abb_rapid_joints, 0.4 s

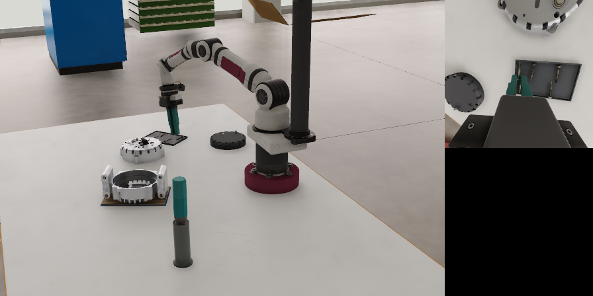R joints 71 67 50 -25 89 -133, 171 -475 802, -4 19 -98, 58 -79 -18, 8. Camera 748 1583 1561, -32 -87 -36, -93 36 -2
MoveAbsJ [71.0,66.9,50.0,-24.5,88.6,-133.3], vmax, fine, tool0;
g_MoveTo 8.1;

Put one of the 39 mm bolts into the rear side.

MoveAbsJ [68.0,59.4,63.7,-24.3,74.7,-135.4], vmax, fine, tool0;
g_MoveTo 0.0;
